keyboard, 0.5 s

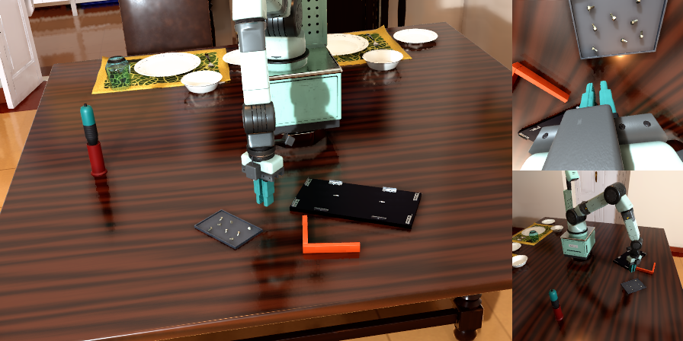R -35 885 1435, 1 100 0, -78 1 63, 12. Camera 947, -3 49 87, 100 6 0

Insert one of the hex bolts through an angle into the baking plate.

> a40 f27 s52 q24
